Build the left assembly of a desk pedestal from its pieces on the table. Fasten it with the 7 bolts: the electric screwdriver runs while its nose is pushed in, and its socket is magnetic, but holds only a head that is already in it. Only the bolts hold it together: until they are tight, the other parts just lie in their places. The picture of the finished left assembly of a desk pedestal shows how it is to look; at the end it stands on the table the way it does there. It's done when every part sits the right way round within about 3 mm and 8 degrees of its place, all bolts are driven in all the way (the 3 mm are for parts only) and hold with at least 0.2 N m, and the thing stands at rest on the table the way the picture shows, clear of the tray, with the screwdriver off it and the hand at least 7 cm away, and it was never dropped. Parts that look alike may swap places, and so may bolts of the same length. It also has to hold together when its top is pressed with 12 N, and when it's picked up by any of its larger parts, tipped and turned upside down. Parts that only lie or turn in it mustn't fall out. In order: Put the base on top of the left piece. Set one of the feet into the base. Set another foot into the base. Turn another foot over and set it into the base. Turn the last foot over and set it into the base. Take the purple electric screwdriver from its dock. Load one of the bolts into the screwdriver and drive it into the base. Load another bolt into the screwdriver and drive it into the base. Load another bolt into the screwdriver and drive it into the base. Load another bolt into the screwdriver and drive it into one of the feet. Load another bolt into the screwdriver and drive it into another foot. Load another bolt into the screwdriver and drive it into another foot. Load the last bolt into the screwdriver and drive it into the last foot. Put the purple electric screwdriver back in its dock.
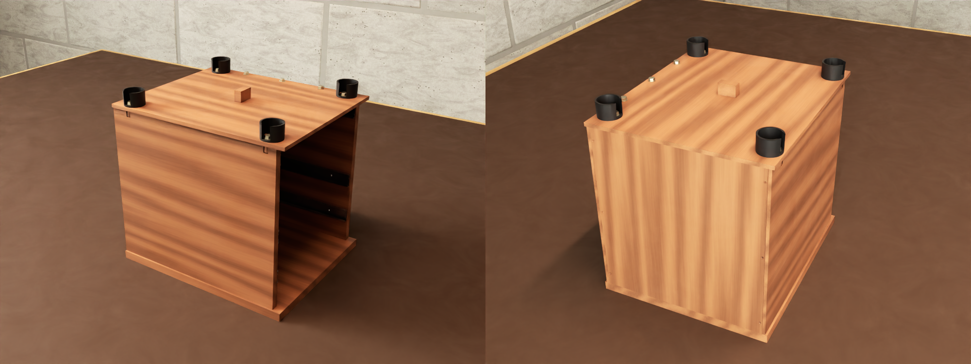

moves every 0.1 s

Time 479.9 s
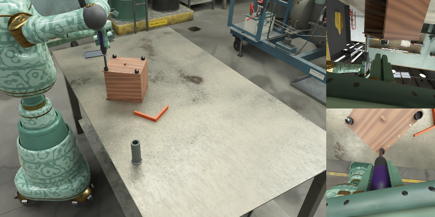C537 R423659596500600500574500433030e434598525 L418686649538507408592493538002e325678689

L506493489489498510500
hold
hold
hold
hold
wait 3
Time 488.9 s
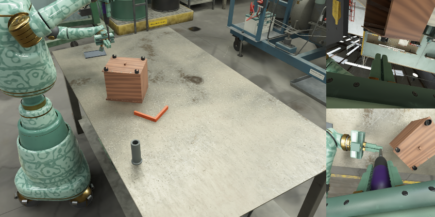C537 R420641650500600500574500433030e420589578 L419684647540503408592501540002e326678688

L501495503
L501494503
L501494502
L501494502
L501494502
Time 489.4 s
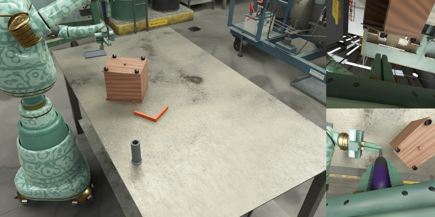C537 R420641650500600500574500433030e420589578 L420682649539503408592501540002e326677689

L500494501
L500494500
L500494499
L500494499
L499493499
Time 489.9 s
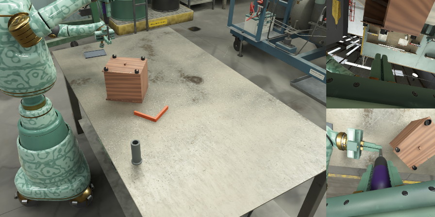C537 R420641650500600500574500433030e420588578 L420679649540503408592501540003e326676690

L499492500499500500509
R499500500500500500500 L499492500
L500491500
L500490499
R499499500 L499500499500500500500
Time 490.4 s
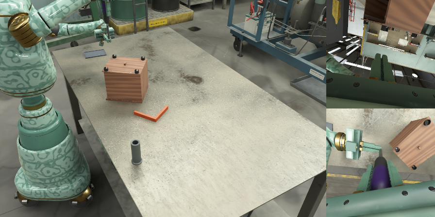C537 R420640650500600500574500433030e419588578 L420677649539504408592501540003e326675692

L500501499499500499500
R499501500 L500501500
hold
hold
hold
hold
